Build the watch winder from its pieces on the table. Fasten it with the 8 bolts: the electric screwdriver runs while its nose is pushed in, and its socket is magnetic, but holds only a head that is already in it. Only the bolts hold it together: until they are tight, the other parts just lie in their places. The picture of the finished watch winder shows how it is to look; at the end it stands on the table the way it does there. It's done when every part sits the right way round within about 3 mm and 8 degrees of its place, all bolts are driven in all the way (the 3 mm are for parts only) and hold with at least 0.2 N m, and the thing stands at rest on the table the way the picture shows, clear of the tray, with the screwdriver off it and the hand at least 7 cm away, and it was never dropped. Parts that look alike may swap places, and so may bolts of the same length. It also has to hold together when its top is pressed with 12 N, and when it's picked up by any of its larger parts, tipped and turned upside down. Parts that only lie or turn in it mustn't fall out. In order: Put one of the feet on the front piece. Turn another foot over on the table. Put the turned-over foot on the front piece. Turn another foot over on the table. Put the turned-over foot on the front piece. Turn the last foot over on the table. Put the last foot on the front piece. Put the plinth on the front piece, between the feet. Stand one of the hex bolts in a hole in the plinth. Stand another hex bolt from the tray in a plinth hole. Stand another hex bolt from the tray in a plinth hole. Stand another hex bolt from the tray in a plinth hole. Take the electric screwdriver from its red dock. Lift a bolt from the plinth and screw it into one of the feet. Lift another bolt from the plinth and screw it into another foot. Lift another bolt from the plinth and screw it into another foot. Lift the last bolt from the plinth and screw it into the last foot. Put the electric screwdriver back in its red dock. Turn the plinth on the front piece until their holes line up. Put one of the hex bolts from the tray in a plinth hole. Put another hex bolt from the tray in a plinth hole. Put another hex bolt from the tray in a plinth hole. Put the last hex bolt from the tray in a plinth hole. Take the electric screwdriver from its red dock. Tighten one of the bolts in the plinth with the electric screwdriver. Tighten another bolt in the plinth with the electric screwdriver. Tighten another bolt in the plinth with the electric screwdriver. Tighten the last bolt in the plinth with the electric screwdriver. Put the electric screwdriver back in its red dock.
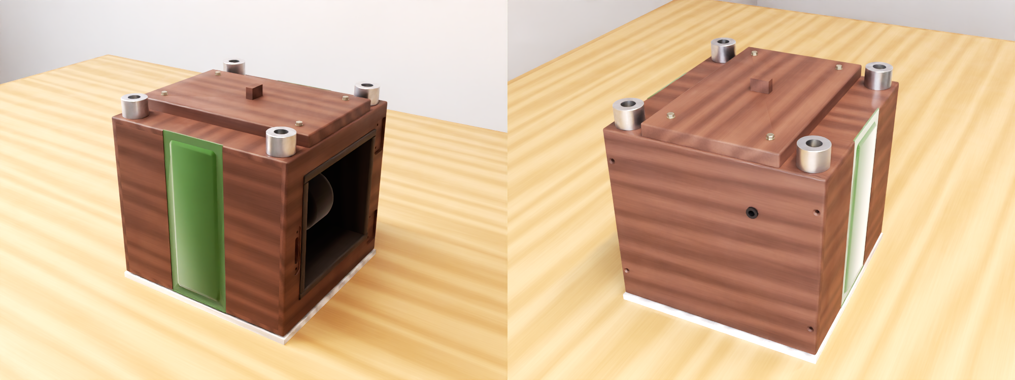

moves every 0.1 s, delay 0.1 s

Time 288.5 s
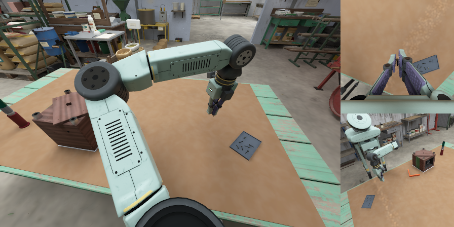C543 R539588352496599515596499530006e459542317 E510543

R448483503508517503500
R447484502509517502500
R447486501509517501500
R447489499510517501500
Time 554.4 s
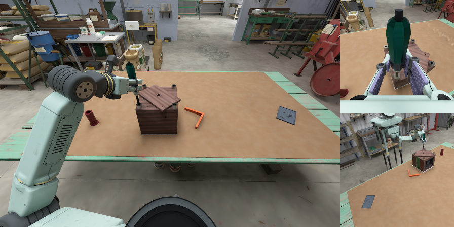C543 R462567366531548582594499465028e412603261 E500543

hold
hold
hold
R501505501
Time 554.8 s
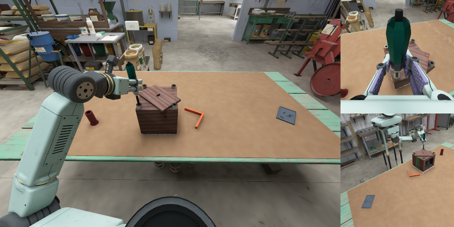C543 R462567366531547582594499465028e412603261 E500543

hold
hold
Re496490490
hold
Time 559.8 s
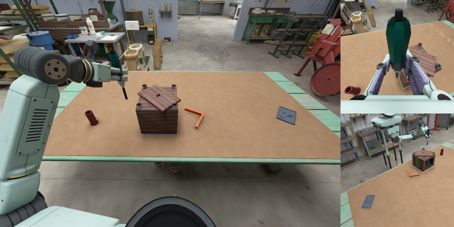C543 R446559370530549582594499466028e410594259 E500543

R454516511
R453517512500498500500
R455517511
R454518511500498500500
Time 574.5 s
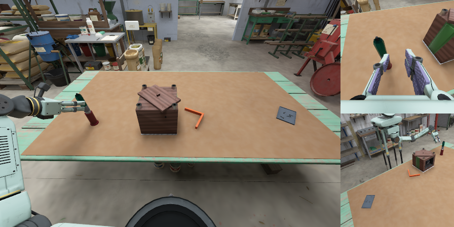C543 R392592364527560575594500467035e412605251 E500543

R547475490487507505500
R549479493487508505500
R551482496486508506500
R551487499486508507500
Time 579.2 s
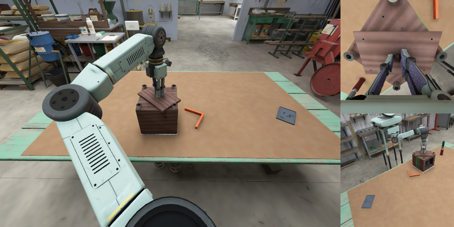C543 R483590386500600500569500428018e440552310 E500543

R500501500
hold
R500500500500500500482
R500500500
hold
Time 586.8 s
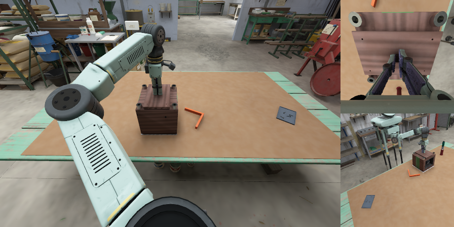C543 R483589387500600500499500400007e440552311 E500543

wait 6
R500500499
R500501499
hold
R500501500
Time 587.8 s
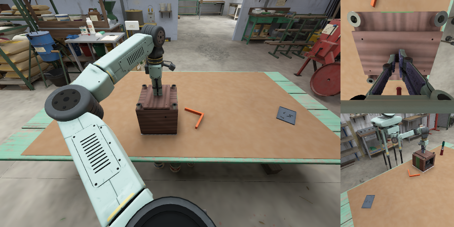C543 R483590387500600500499500400007e440553311 E500543

R500501500
R500501500
hold
hold
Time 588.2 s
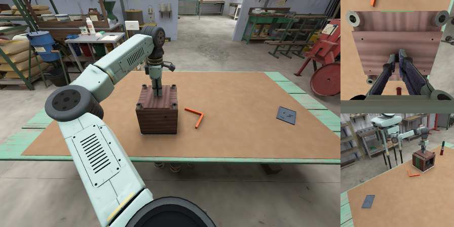C543 R483590387500600500499500400007e440553311 E500543

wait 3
R500501500500500500514
R500501500500500500510
hold
hold
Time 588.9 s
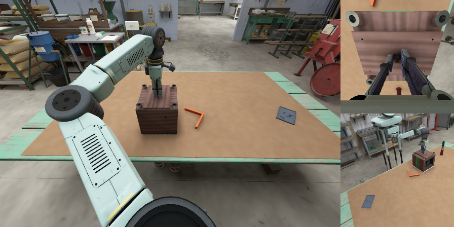C543 R483591387500600500499500400018e440553311 E500543

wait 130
R500499499
R500493499
R500485499
R500476499
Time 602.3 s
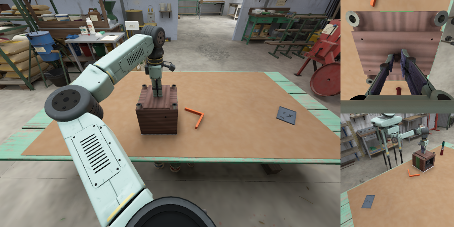C543 R483590387500600500499500400017e440553311 E500543

R500472499
R500477500
R500485500
R500491501
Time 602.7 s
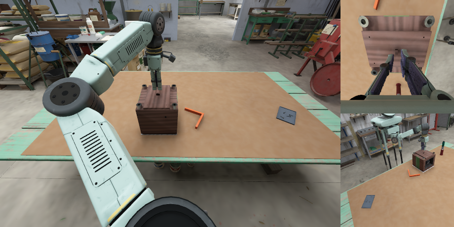C543 R483579387500600500499500400017e443548311 E500543

R500494501
hold
hold
hold
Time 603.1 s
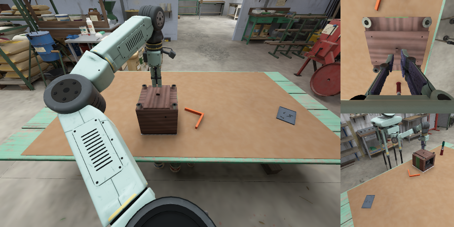C543 R483576387500600500499500400017e444546311 E500543

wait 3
B501498500
B502495500
B503491500
B505487500
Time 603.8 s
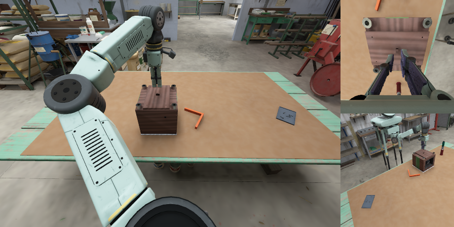C543 R483576387500600500499500400017e445546311 E500543

B506484500
B507481500
B508478500
B509475500
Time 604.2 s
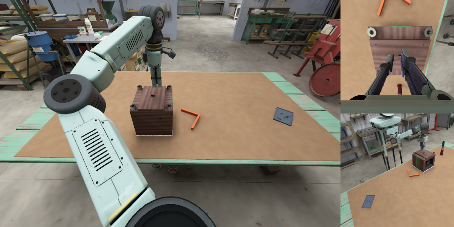C543 R483576387500600500499500400017e444546311 E500543

B510472500
B511470500
B512467500
B513465500
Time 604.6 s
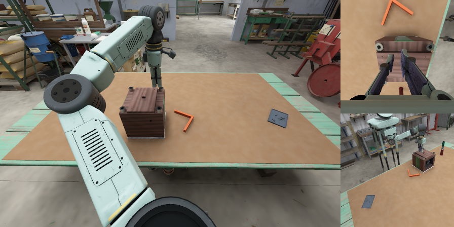C543 R483576387500600500499500400017e444546311 E500543

B514462500
B514461500
B515459500
B516457500
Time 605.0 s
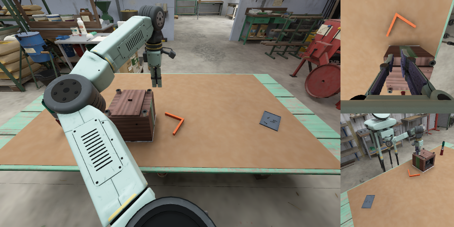C543 R483576387500600500499500400017e444546311 E500543

B516456500
B516456500
B517454500
B517454500
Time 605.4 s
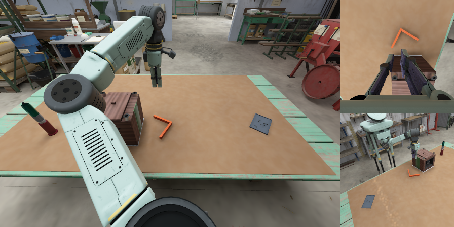C543 R483576387500600500499500400017e444546311 E500543

B516455500
B517454500
B517454500
B516456499
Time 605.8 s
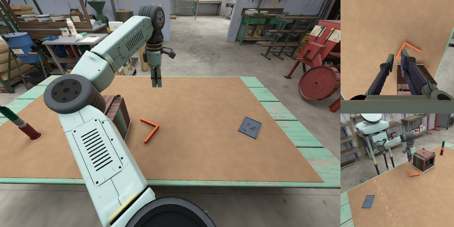C543 R483576387500600500499500400017e444546311 E500543

B516456500
B516457500
B515459500
B514461500
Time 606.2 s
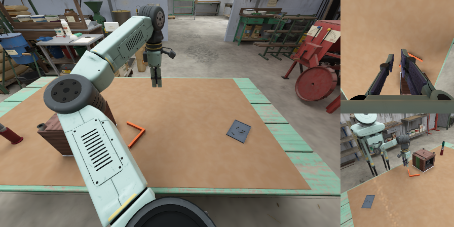C543 R483576387500600500499500400017e444546311 E500543

B513463500
B513464500
B512467500
B512469500
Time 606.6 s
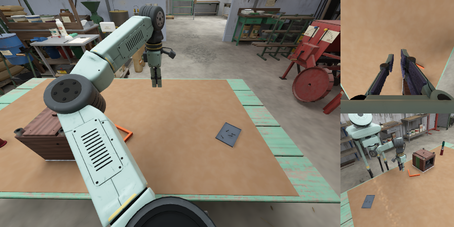C543 R483576387500600500499500400017e444546311 E500543

B511472500
B509475500
B508478500
B507481500
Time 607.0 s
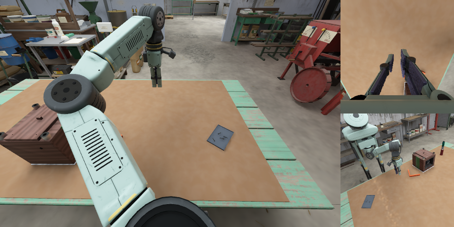C543 R483577387500600500499500400017e444546311 E500543

B506484500
B504487500
B503491500
B502495500
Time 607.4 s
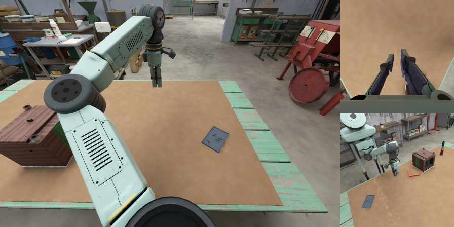C543 R483576387500600500499500400017e444546311 E500543

hold
hold
hold
hold
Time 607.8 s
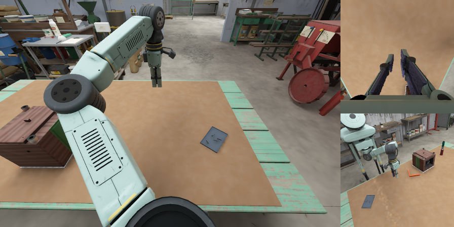C543 R483576387500600500499500400017e444546311 E500543

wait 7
E503500
E518500
E540500
E555500
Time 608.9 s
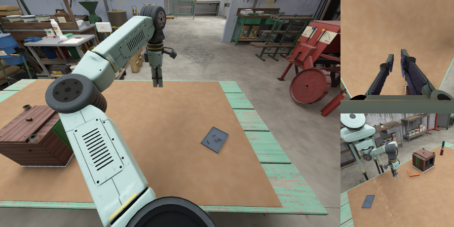C543 R486576387500600500497500400017e445546312 E501543

E550500
hold
hold
hold
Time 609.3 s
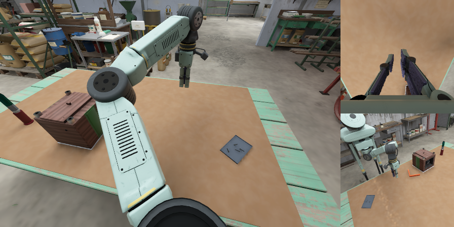C543 R518576386500600500477500403017e463546321 E513543

hold
hold
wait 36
R501501500500501500505
R503502498500503500500
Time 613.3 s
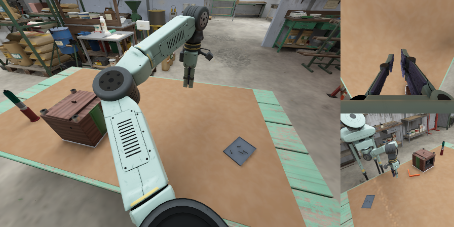C543 R520576386500600500476500403018e465546321 E514543

R506505496500507500500
R510508493500511500497
R514511491500516500500
R521517486500524500500
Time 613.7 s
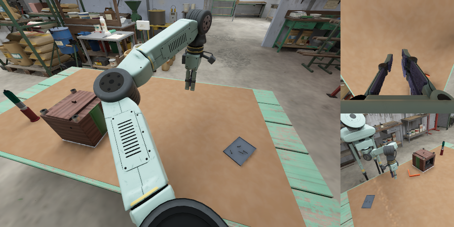C543 R523579384500600500464500407021e464547322 E514543

R527523480500532500500e500506502
R530526478500536500500e502503502
R531525477499537500500
R532526476499537500500
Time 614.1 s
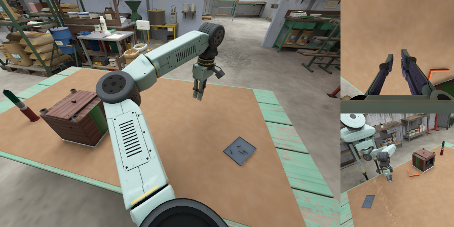C543 R535588376500600500425500434020e464550323 E514543

R532526477500536500500
R532526478500535500500
R533526478500536500500
R532527478500537500500
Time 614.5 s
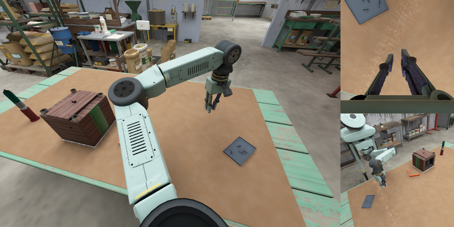C543 R549600366499600500402500482020e469556327 E514543

R530526477499536499500
R531527476499536499500
R531526478500535500500
R531527478500536500500
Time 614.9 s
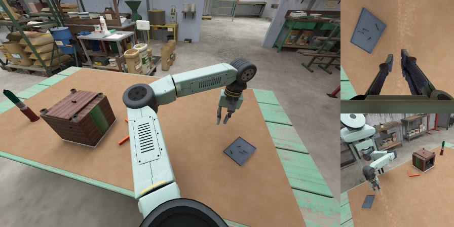C543 R562611356500600500406500535020e475564331 E514543

R531528478500537500500
R531528479500536499500
R531529478500535499500
R528530479500532500500
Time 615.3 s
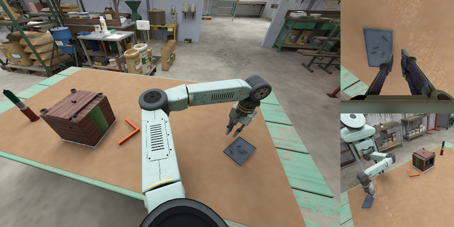C543 R576623347500600500438500578020e485570334 E514543

R522528482500526500500
R513522489500517499500
R506516495500508499500
R502510499
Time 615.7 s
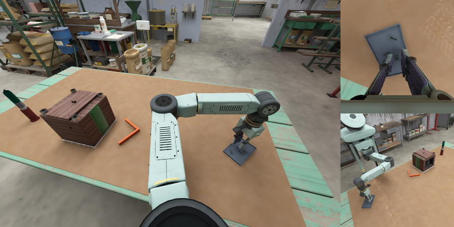C543 R583634340500600500467500594020e493576336 E514543

R501507500
hold
hold
hold
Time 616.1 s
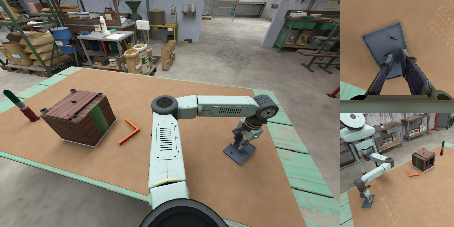C543 R584637340500600500468500595020e494578336 E514543

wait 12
R500501500500501500490
R500503500500502500500
R499504501500503500500
R499505501500503500500
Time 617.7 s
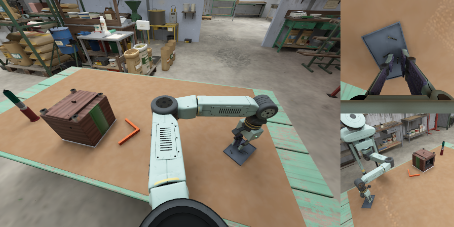C543 R584637340500600500469500595014e493578336 E514543

R500505501
R500505501
R500505501
R500505501
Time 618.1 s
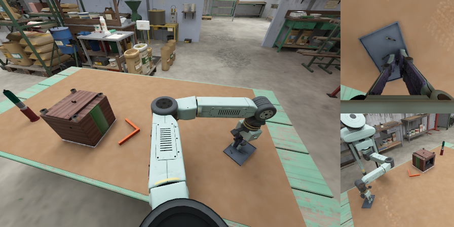C543 R584639341500600500472500596009e493579336 E514543

R500505500
R500500500
hold
hold
